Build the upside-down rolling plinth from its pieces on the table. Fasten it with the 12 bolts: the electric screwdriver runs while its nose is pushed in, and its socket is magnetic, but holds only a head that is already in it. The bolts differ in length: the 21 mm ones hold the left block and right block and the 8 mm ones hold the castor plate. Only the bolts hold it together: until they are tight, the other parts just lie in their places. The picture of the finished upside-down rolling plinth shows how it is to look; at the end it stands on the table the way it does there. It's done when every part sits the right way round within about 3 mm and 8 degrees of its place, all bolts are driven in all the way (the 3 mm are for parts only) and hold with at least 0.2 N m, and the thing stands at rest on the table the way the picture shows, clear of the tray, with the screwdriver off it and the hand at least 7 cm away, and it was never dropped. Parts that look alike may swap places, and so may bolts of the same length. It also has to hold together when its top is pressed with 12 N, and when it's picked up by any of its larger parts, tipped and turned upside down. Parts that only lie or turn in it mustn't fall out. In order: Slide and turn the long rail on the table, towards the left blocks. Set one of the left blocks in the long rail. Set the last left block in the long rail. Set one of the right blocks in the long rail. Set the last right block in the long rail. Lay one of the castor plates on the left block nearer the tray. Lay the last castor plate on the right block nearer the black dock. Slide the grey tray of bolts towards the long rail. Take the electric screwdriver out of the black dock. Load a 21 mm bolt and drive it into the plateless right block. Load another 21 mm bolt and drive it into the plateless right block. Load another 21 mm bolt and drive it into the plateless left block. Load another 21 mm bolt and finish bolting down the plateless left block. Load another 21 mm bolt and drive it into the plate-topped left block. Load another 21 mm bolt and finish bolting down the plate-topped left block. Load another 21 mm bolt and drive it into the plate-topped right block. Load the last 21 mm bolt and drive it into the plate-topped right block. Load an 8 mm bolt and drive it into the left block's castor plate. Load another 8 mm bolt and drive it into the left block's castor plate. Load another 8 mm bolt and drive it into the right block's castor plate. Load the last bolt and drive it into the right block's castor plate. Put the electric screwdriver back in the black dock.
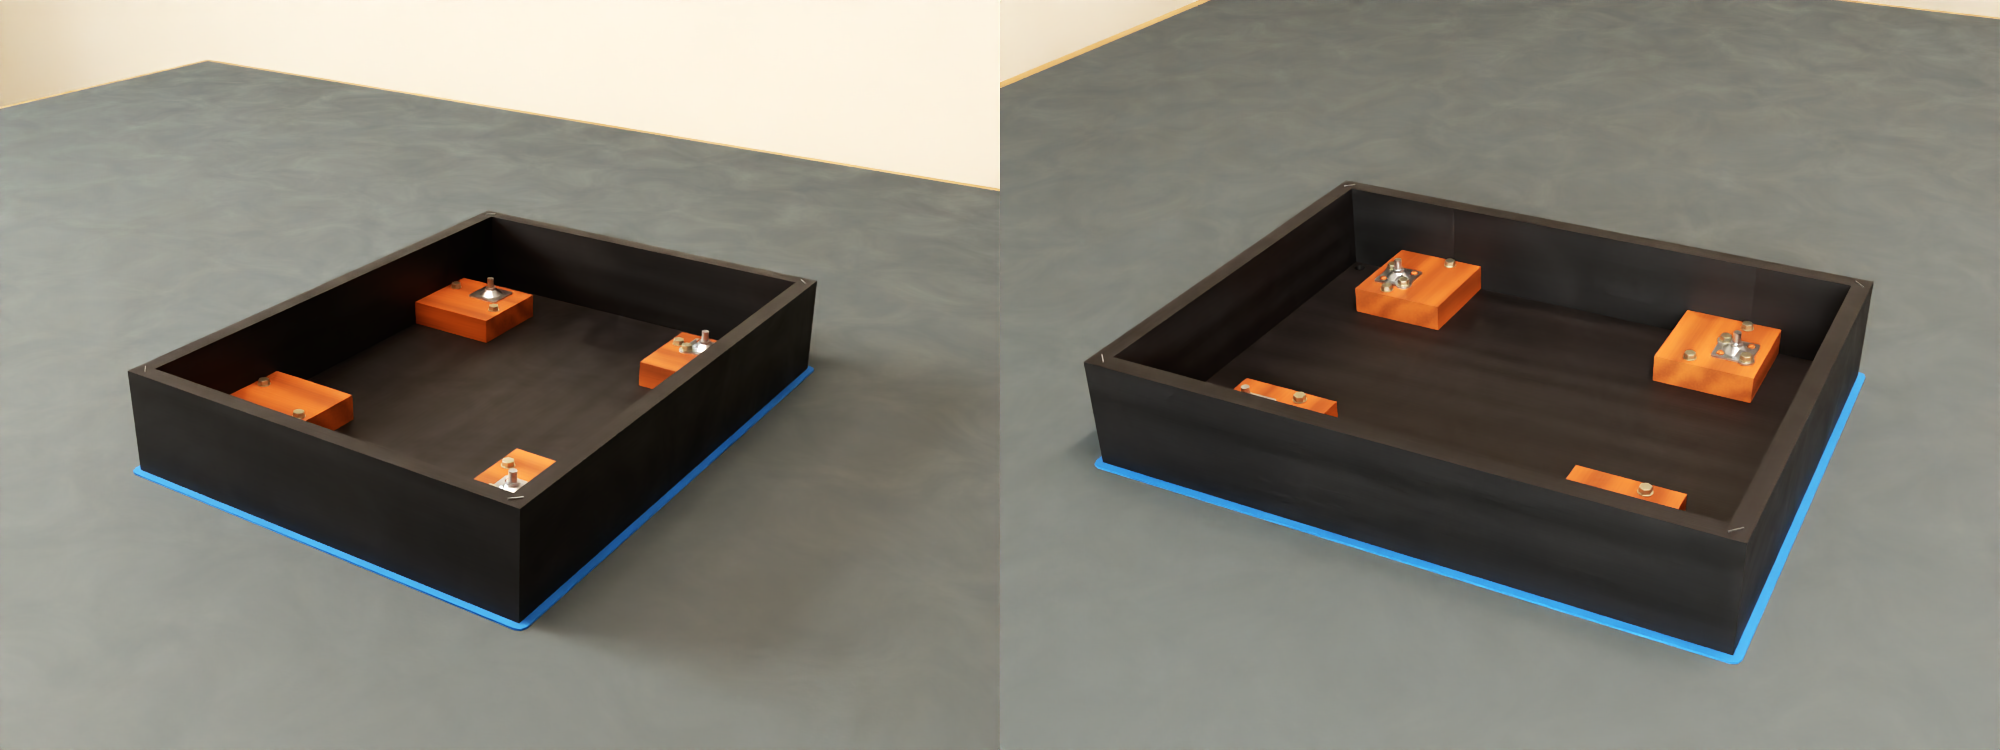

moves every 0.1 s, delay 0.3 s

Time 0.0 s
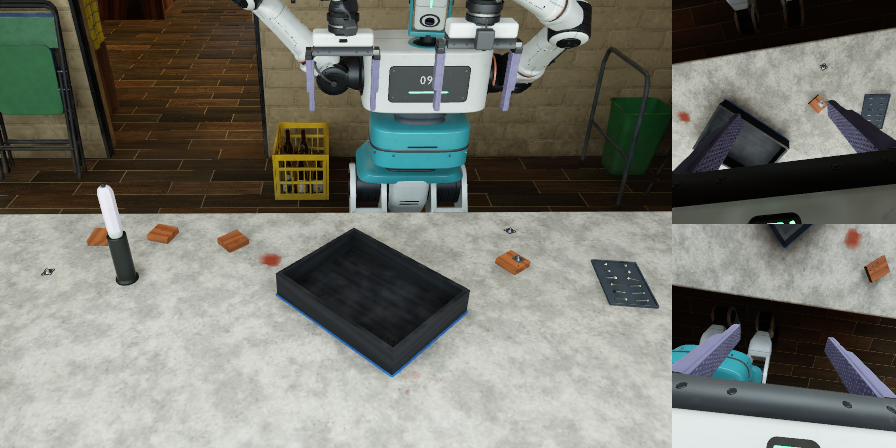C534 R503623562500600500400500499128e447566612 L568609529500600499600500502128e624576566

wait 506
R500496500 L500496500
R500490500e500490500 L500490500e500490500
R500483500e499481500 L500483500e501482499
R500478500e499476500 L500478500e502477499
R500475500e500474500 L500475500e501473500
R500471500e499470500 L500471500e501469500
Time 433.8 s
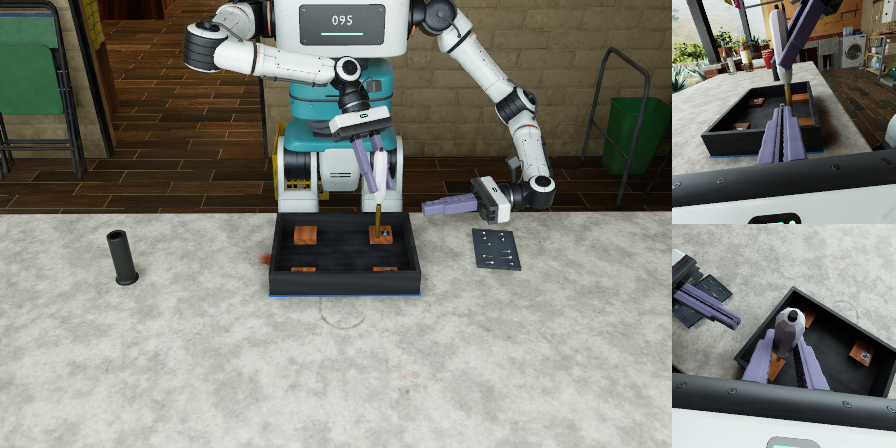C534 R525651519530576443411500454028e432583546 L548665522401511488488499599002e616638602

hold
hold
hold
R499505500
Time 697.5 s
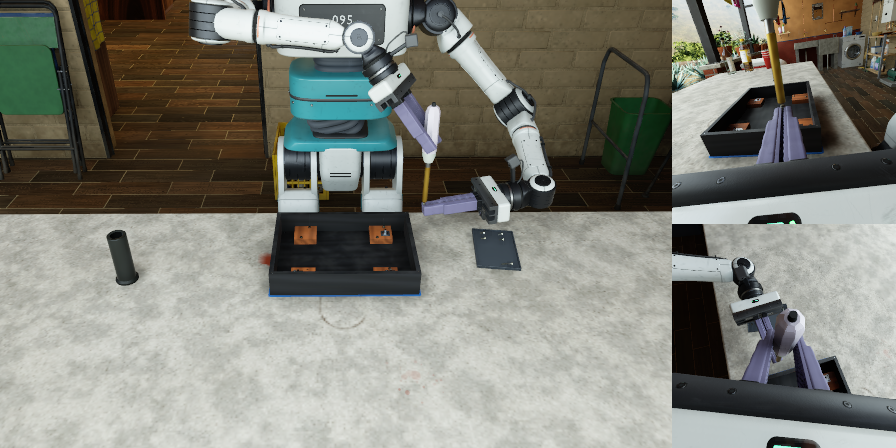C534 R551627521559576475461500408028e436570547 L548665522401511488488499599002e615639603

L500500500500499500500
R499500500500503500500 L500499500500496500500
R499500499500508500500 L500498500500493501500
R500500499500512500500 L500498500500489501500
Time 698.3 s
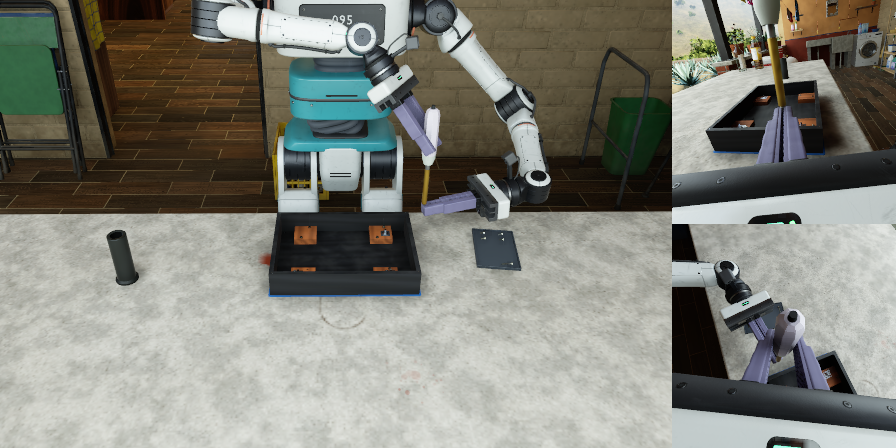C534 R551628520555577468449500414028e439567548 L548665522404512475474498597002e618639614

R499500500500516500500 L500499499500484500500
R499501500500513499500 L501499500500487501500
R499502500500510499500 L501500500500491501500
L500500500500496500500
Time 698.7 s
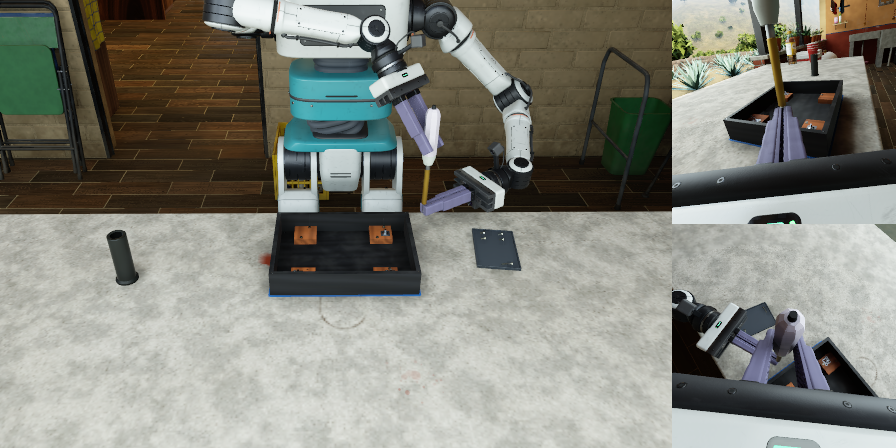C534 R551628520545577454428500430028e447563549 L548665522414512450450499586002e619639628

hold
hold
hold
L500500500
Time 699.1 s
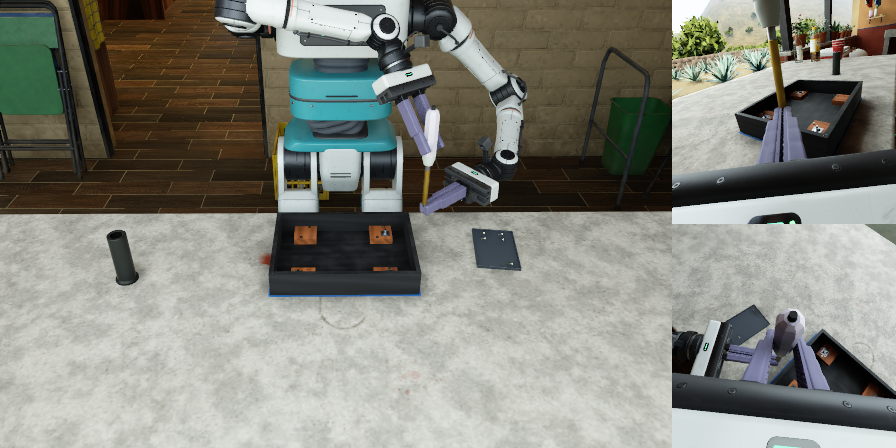C534 R550628520539576449421500439028e450562550 L548665522420511441440498580001e619640633

hold
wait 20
L500500500500499500514
L500500500500499500513
L500500500500500500500
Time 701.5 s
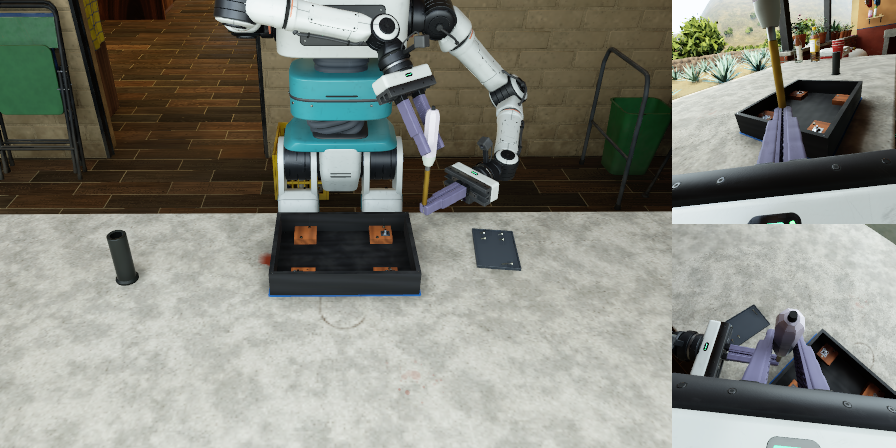C534 R550628520540576449421500439028e450562550 L548665522420511441441499580001e619640633

hold
hold
hold
L503500503
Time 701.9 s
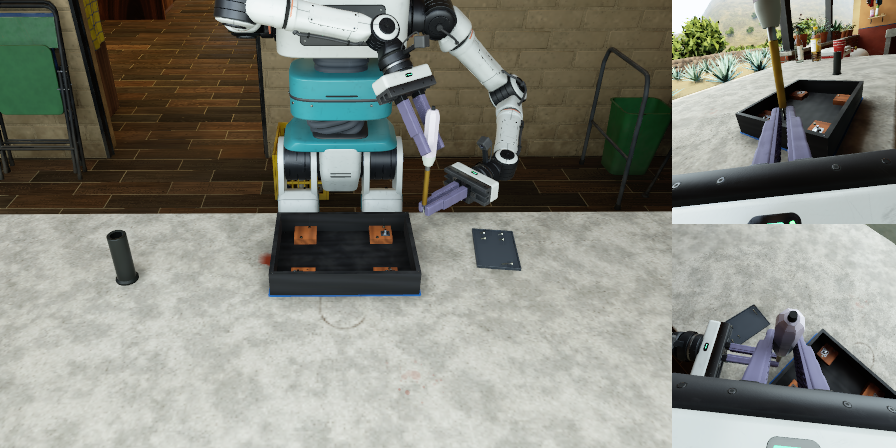C534 R550628520540576449421500439028e450562550 L548665522420511440440499580015e618640633

L510500508
L513500509498500497500
L511501504494501491503
L508502499491502487500
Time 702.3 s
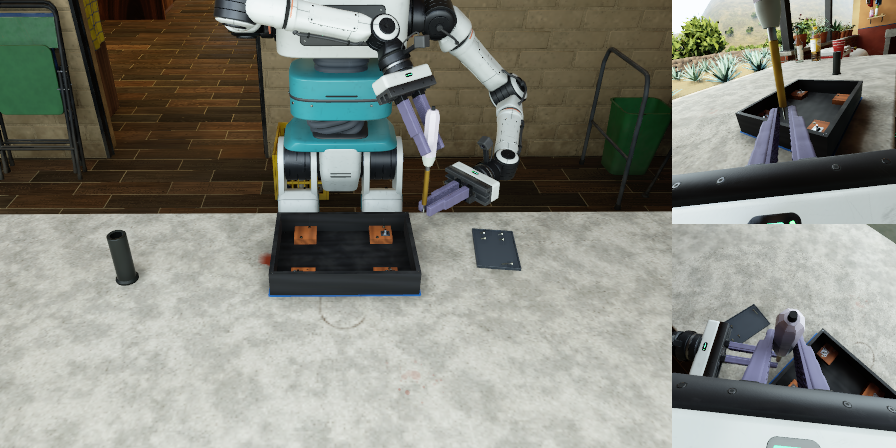C534 R550628520540577449421501439028e450562550 L549665523420511441440498580014e619640633

L507503497490502486500
R497498499 L506503496490502485494
R492495497 L506503496490503485500
R483495493 L506502496490503485500e508490494
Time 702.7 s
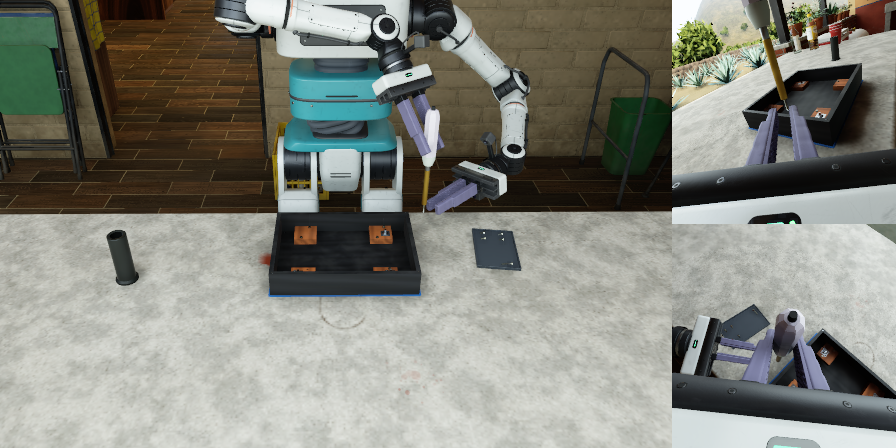C534 R550628520540577449421500439028e450562550 L554666524421517441442515580017e621637636

R473498488500499500500 L506502496491503485500
R465501483500498500500 L505503496491504485500
R459502481 L505503496491505485500
R456502480500499500500 L506503496491505485500
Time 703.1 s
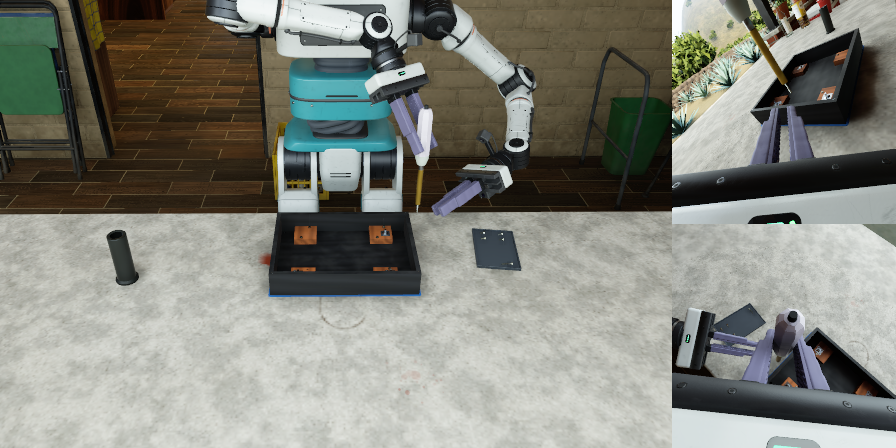C534 R545627517540576449421500439028e445562550 L557667522424526441452540578011e624634634

R456501480500498501500 L506503497491505485500
R456501480500498501500 L506503497491505485500
R457502479500499500500 L506502496491506485500
R457502479500499500500 L506502496491506486500
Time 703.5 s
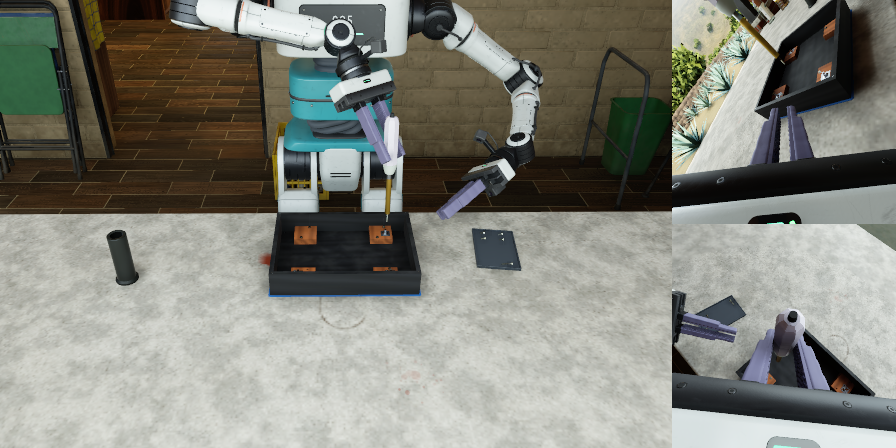C534 R524628507541577451423500436028e422564551 L559669521427536442472562573011e627629630

R457501479500499500500 L506503496491506486500
R457501479500499500500 L506503496491507486500
R456501479500498500500 L507502496492507485500
R462507483e478507513 L507502497492507485500
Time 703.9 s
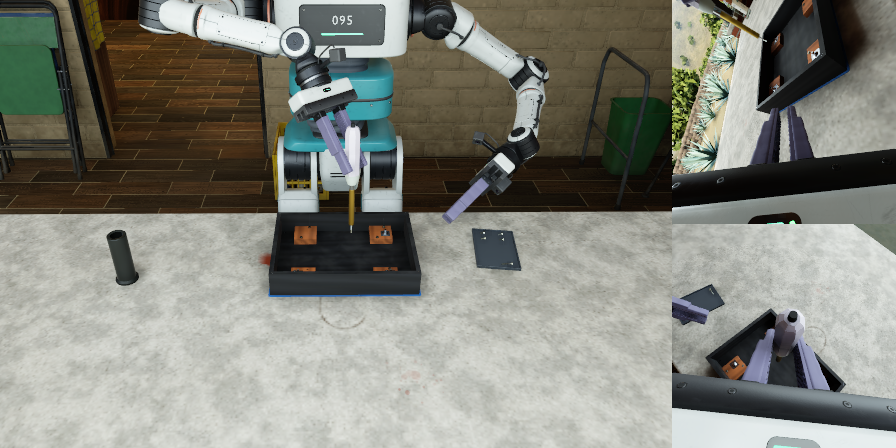C534 R507629499542577452424500435028e409567555 L562670519430543443492574566011e629626628

R472518487 L506502497492508486500
R483524492499500501500 L507503497493509486500
R492523497 L507504497493509486500
R498517500 L506503496493509486500
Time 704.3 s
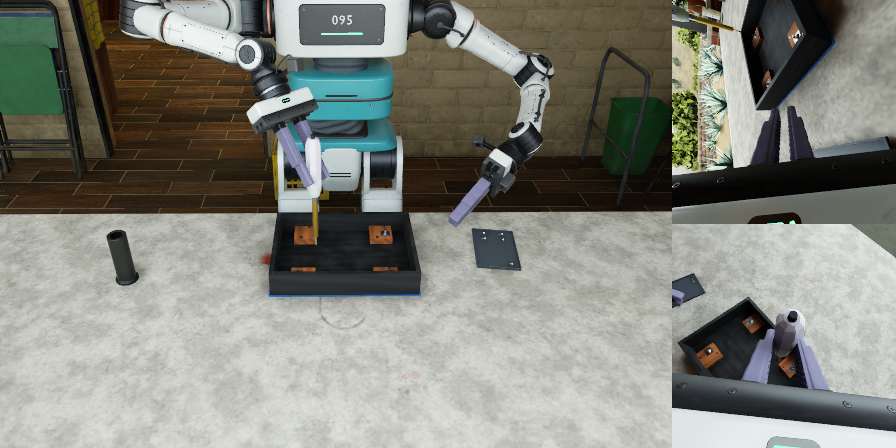C534 R490632491544577453426501433028e397571562 L564671518435551444517582555011e631623625

R500512501 L506503497493509486500
R500507500 L507502497493509486500
R500505500 L506502497493510486500
L506502496494510487500
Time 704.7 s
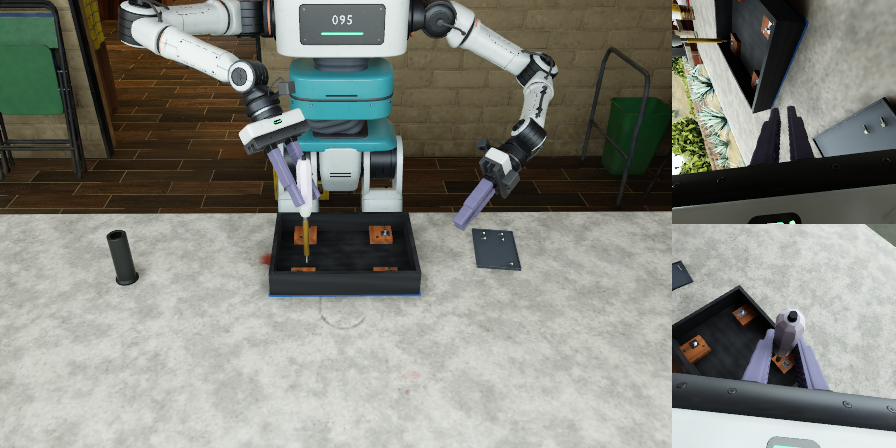C534 R486641489543577452426500433028e395576562 L567672516439559447541581542011e632622622

L507503496494510487500
L507503497494511487500
L507502497494511487500
L506502497495511487500
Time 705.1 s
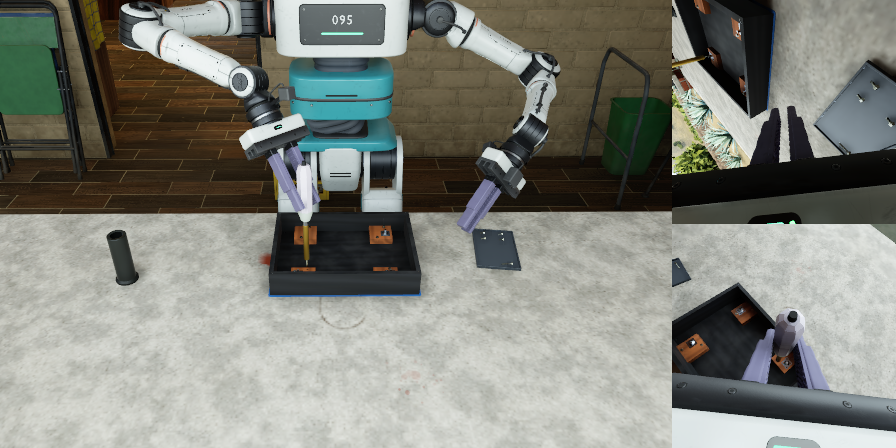C534 R486644489543577452426500433028e395577562 L570674514444566450563573526011e632620619

R500500500500499500500 L506502497495512487500
L506502497495512487500
R500499501 L507502497495512487500
L507502497496513487500
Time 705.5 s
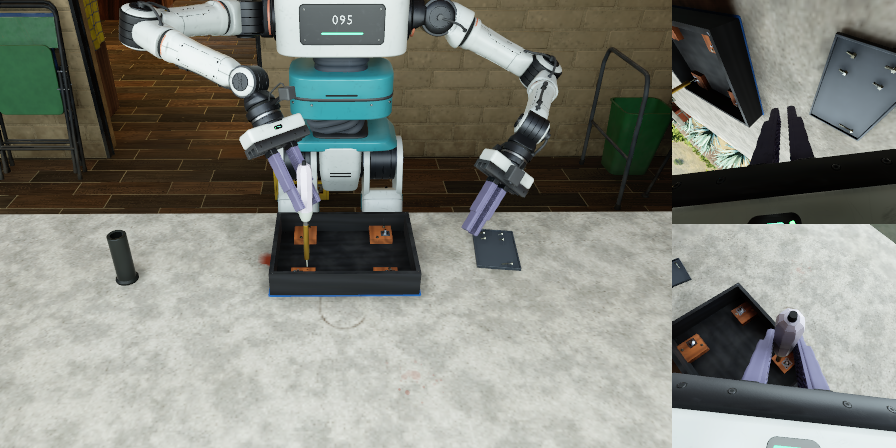C534 R486643489543577452426500433028e395577562 L573675513450573453580560507011e632620615

L507502497496513488500
L506502497496513488500
L506502496496513488500
L507502496497513489500
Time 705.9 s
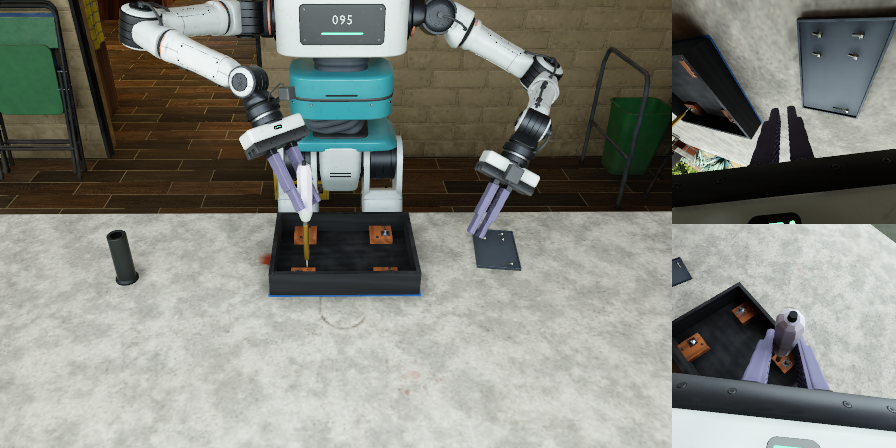C534 R486643489543577453426500432028e395577562 L576676512456579457590542486011e631620611

L508502497497513489500
L507502497497514488500
L507502497498514488500
L506502497498514489500
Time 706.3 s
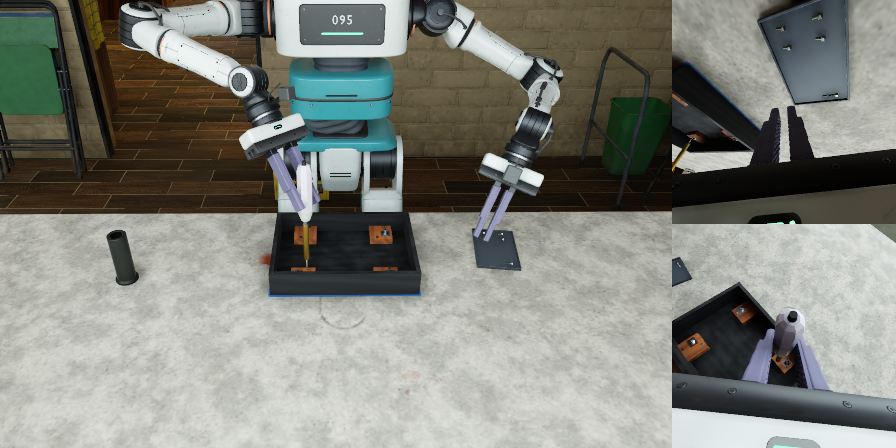C534 R486644489543577453426500432028e395577562 L580677510463584461590523463011e630620606

L507502497498514489500
L507501497498514490500
L507501497499515490500
L506502497499515490500
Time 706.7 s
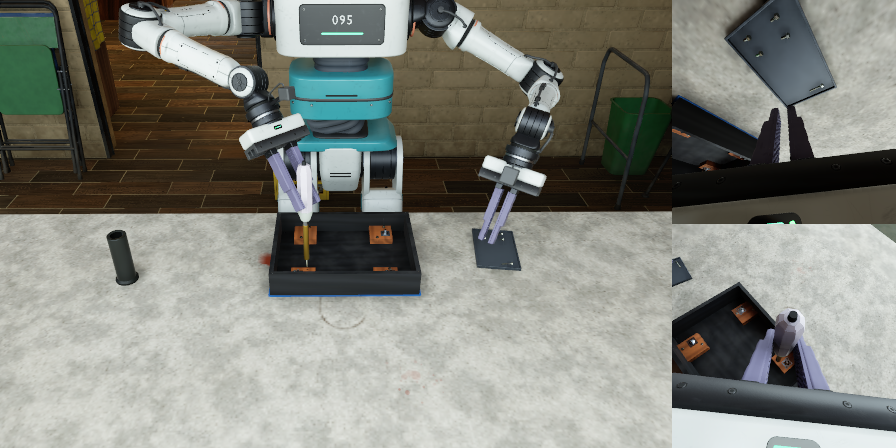C534 R486644489543577453426500432028e395577562 L582678509469589465584508446011e629620602

L507502497499515490500
L507501497500515490500
L506501497500515490500
L507502497500515490500
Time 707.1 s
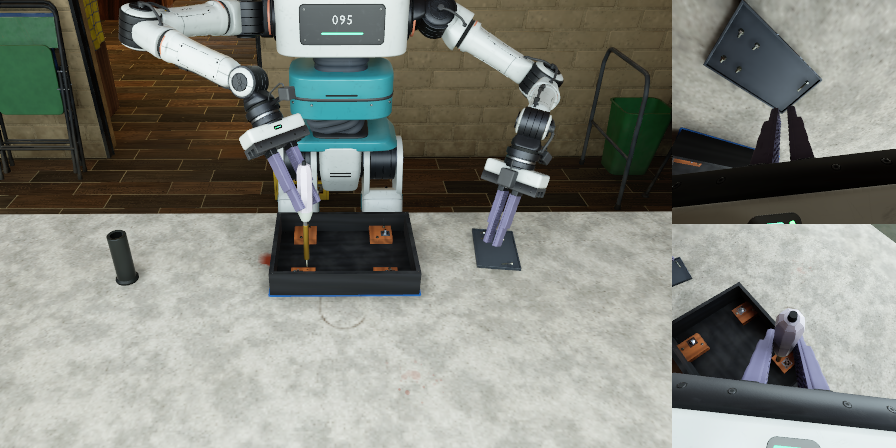C534 R486644489543577453426500432028e395577562 L586679507476592470569494428011e627620598

L507502498501516491500
L507501497501516491500
L508501496501516491500
L507501497502516491500
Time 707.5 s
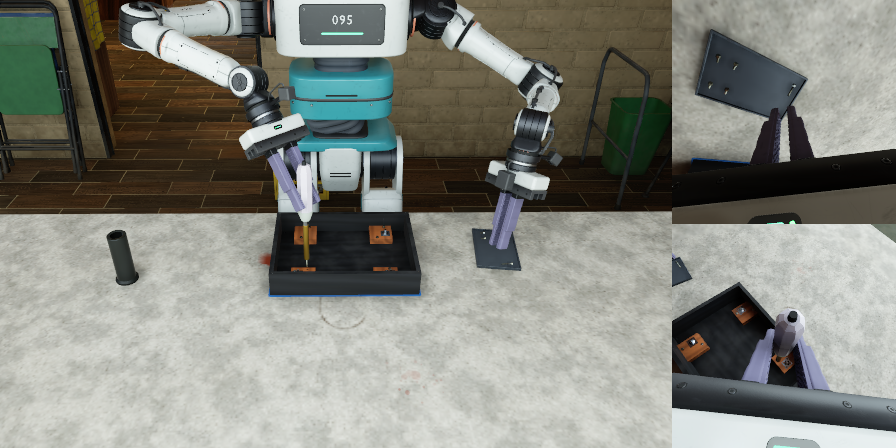C534 R486644489543577453426500432028e395577562 L589679506483595475548486413011e625619593

L507501497502516492500
L507501498502515492500
L506501498502514492500
L505504497502513494500
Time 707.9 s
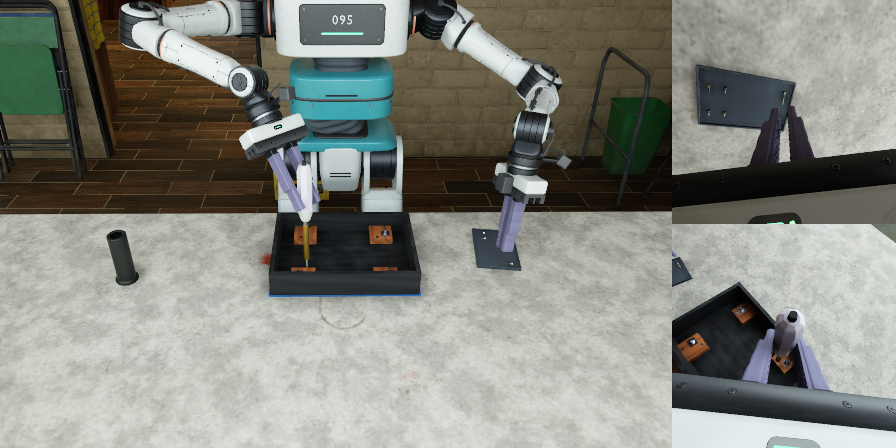C534 R486644489543577453426500432028e395577562 L592680504491598481522484404011e623618588

L504507498502510496500
L503509499501505497500
L501510500
L500510501
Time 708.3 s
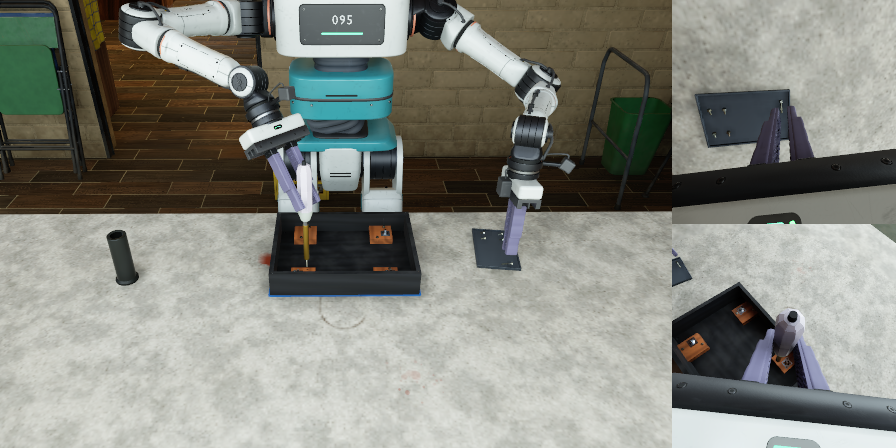C534 R486644489543577453426500432028e395577562 L595681503497599486500486401011e620618584

L500507500500500500500
hold
L500501500
hold
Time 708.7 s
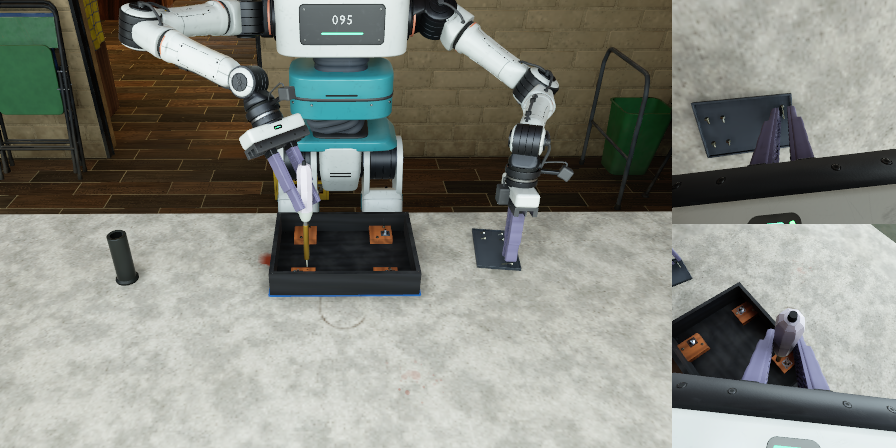C534 R486644489543577453426500432028e395577562 L595686503499599486497486401011e619619583

hold
hold
hold
hold
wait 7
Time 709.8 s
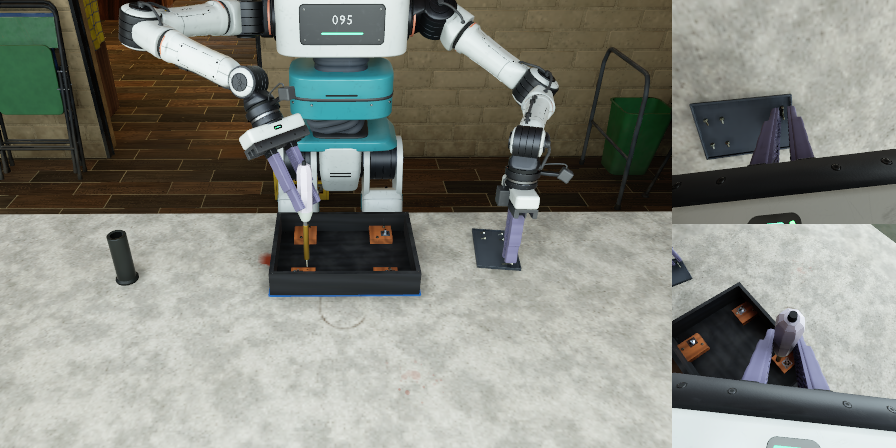C534 R486644489543577453426500432028e395577562 L595686503499599486497486401011e619619583

hold
hold
hold
hold
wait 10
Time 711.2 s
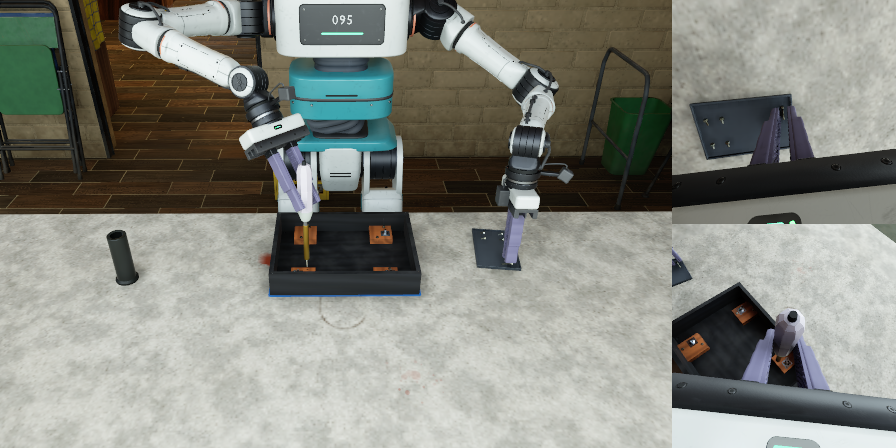C534 R486644489543577453426500432028e395577562 L595686503499599486497486401011e619619583

hold
hold
hold
hold
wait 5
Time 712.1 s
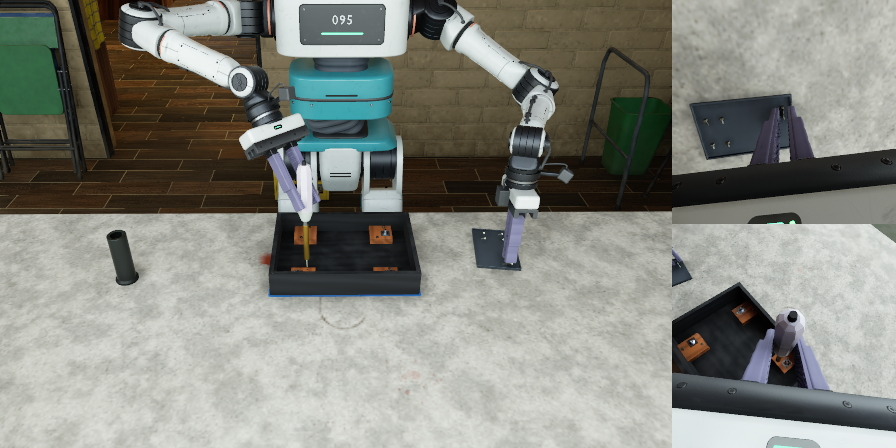C534 R486644489543577453426500432028e395577562 L595686503499599486497486401011e619619583

hold
hold
hold
hold
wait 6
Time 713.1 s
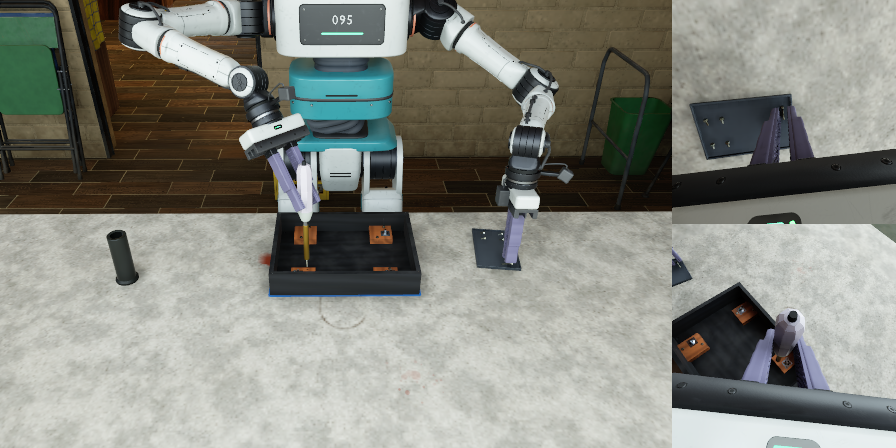C534 R486644489543577453426500432028e395577562 L595686503499599486497486401011e619619583

hold
hold
hold
hold
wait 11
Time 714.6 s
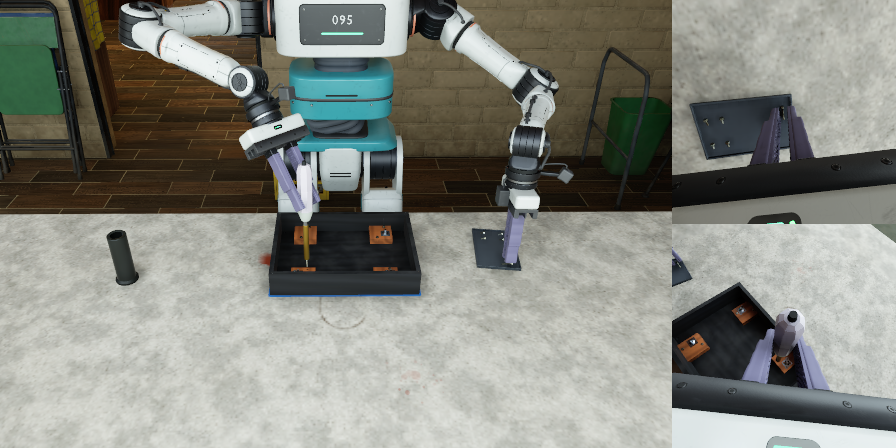C534 R486644489543577453426500432028e395577562 L595686503499599486497486401011e619619583

hold
hold
hold
hold
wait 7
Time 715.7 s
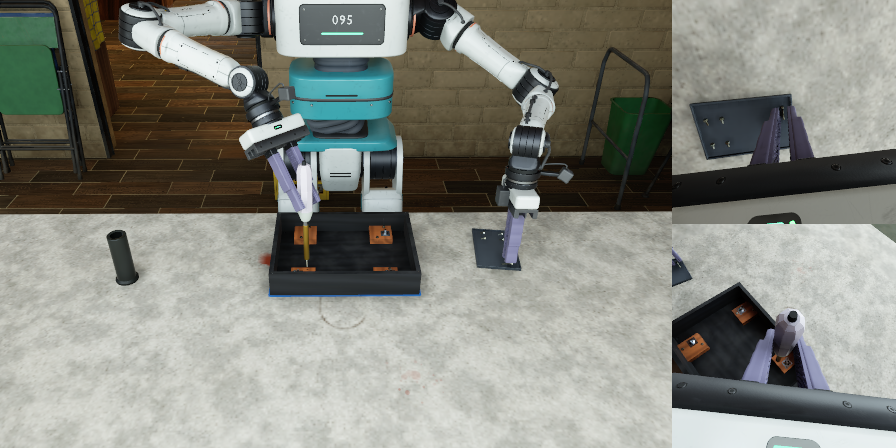C534 R486644489543577453426500432028e395577562 L595686503499599486497486401011e619619583

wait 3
L500501500
R500500500 L500503500
R500501499 L500505501
R500503500 L500505501
R500503501 L500504500
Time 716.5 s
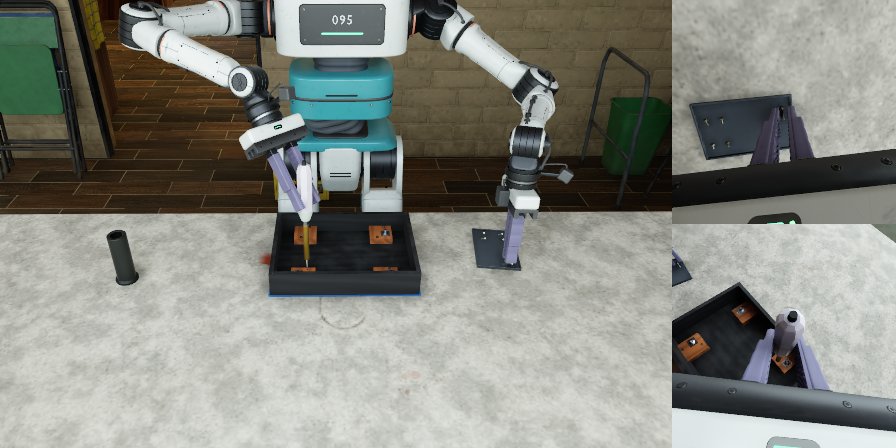C534 R486644489543577453426500432028e395577562 L595686503499599486497486401011e619619583

R500502501 L500503500
R500502500 L500503500
hold
R500501500 L500500500500500500495
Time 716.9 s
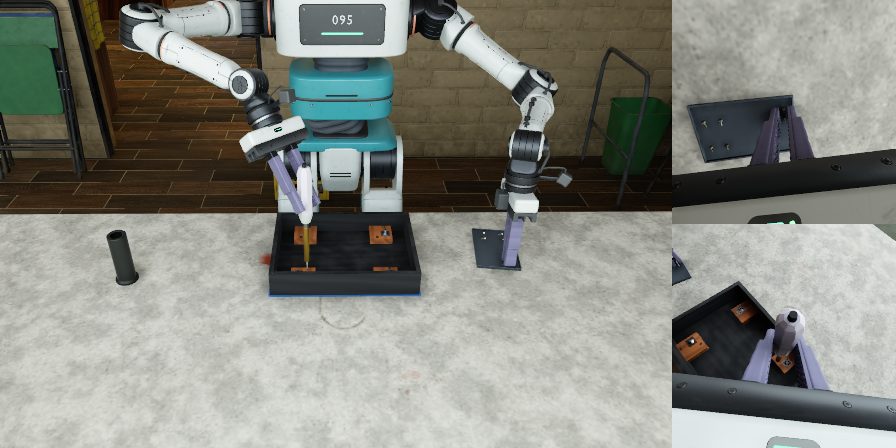C534 R486645489543577453426500432028e395577562 L595688503499599486497486401011e619620583

R500503500
R500503500
L500500502
L500499504
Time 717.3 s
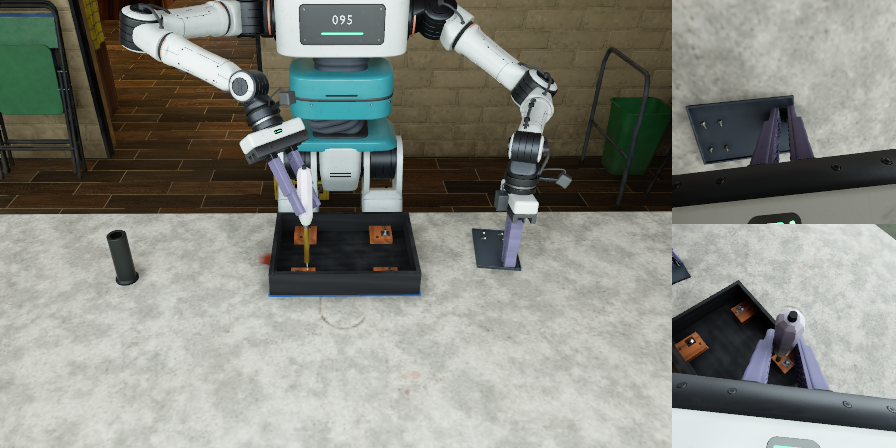C534 R486646489543577453426500432028e395578562 L595689503499599487497486401011e619620583

L501499504
L501500504
hold
L500500501500500500506
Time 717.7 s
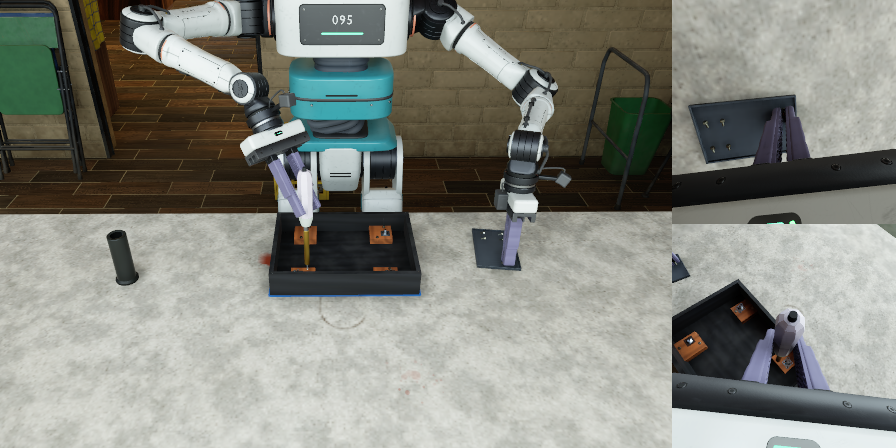C534 R486647489543577453426500432028e395578562 L595689504499599486497486401006e620620584

hold
hold
hold
L500499500500500500497
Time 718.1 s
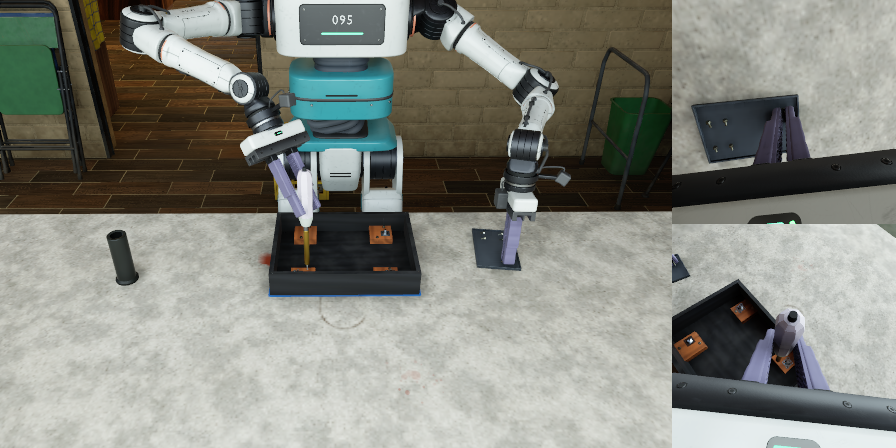C534 R486647489543577453426500432028e395578562 L595689505499599486497486401007e620620585

L499497500502500500500
L498495500505500500500
L497496500507500500500
L497496500507500500500
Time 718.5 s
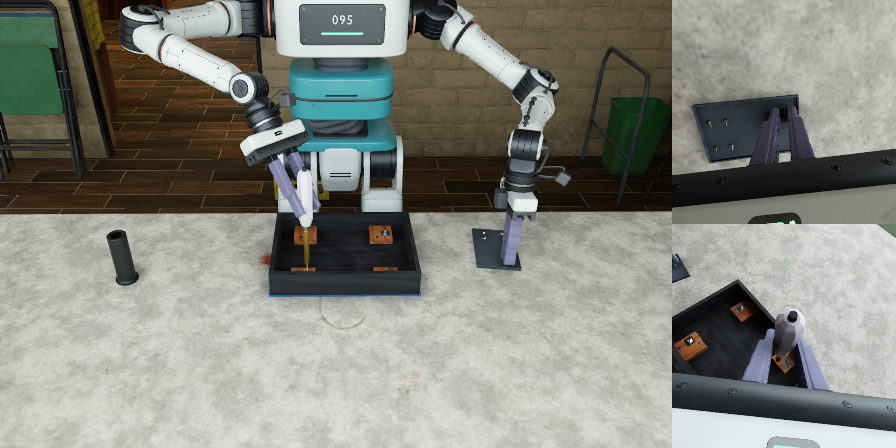C534 R486647489543577453426500432028e395578562 L595688505499599487497487401012e620620585

L498497501506500499500
L498499501504500499500
L499500500502500500500
hold
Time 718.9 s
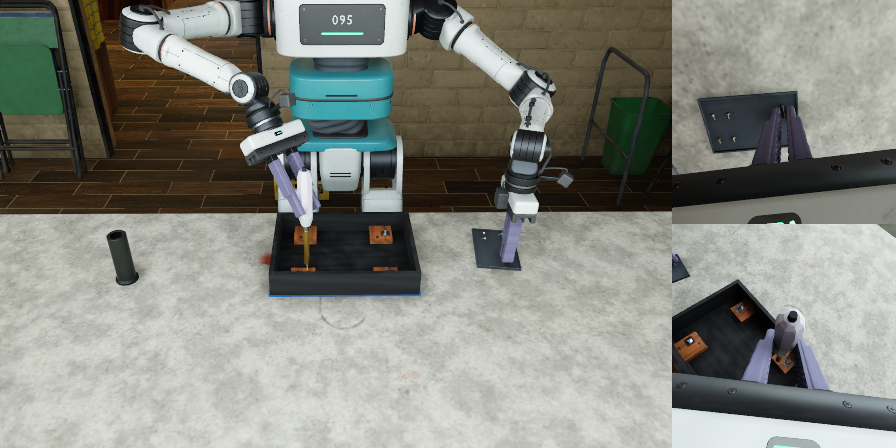C534 R486647489543577453426500432028e395578562 L594686505499600497497497400009e616619579

hold
hold
hold
L500500500
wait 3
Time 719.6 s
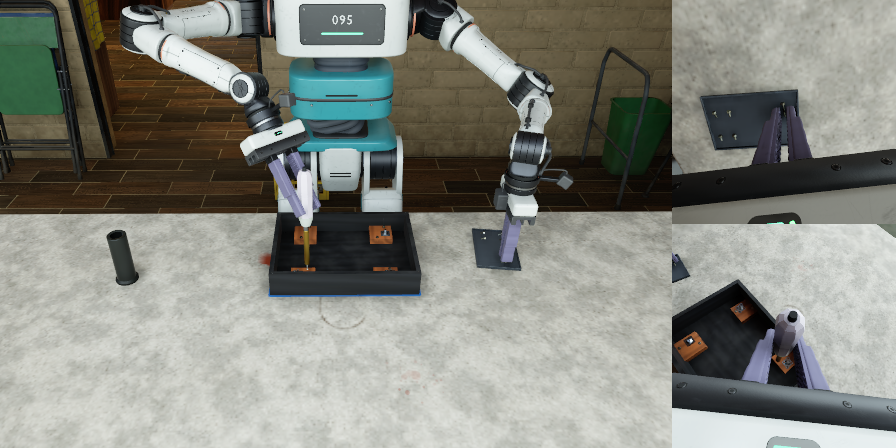C534 R486647489543577453426500432028e395578562 L594686505499600499497499400009e614619577

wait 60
R500501500 L500501500
R500503500 L499503500501499500500
R500504500 L499504500501498500500
R500505500 L500504500500498500500
R500505501 L500505500
R500505501 L500505500
R499507500 L500504500
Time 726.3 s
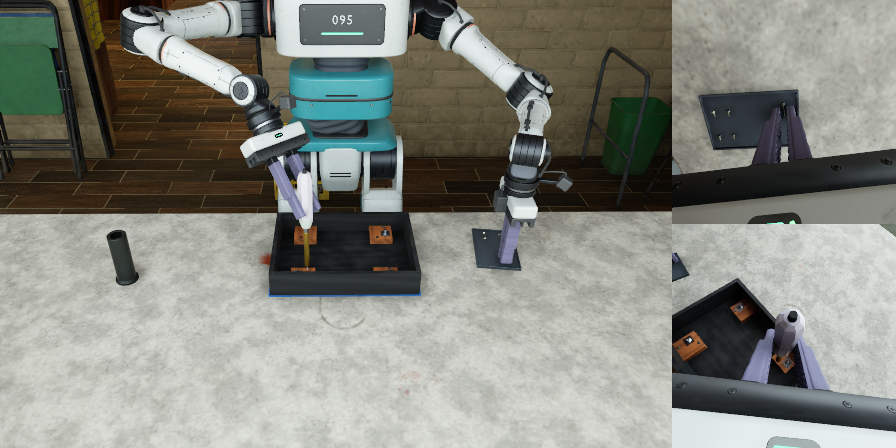C534 R486648489543577453426500432028e395579561 L594688505499600500498500400009e614619577

R499510500
R499510500
hold
L500500499500499500491
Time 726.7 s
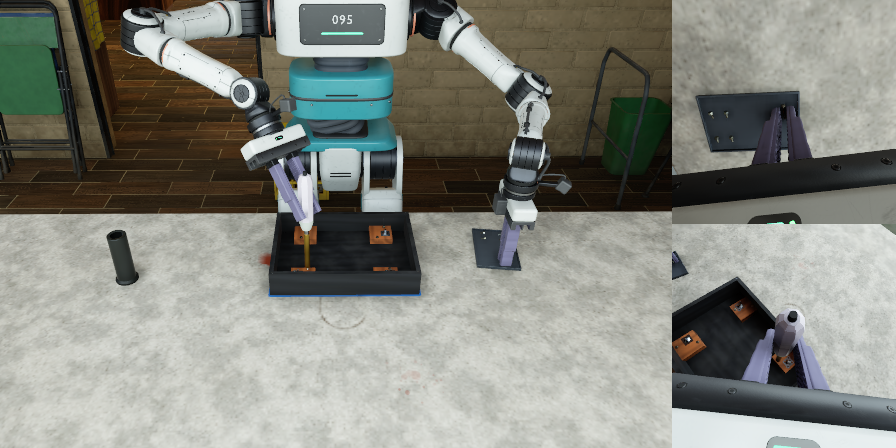C534 R487649489543577453426500432028e396580561 L594689505499600500499500400009e613620577

hold
R499508500
hold
hold
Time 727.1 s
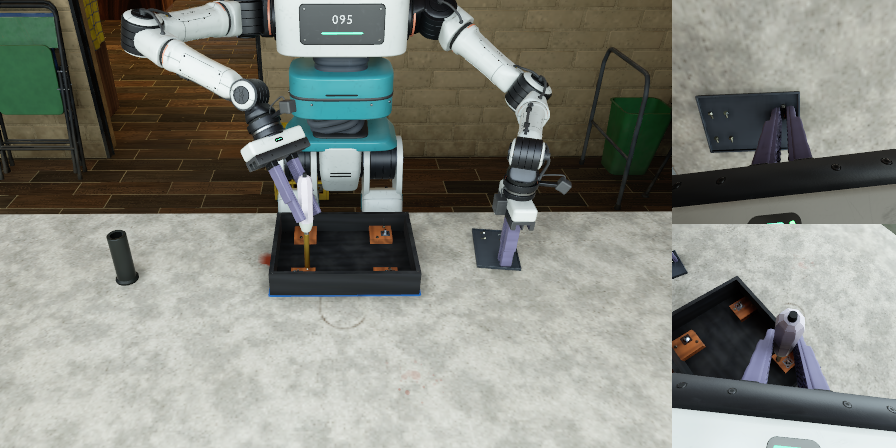C534 R487650489543577453426500432028e396580561 L594689505499600500500500400009e613620577

hold
hold
hold
hold
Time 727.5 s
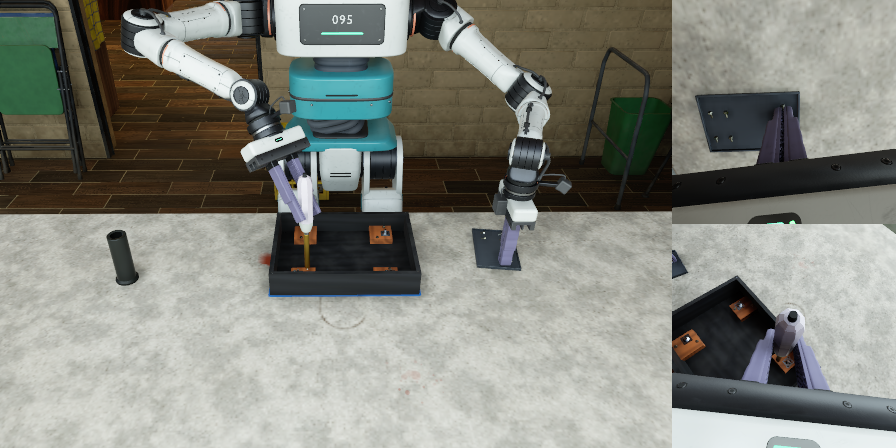C534 R486650489543577453427500432028e396580561 L594689505499600500500500400002e613620577

R499508500
hold
L500501500
hold
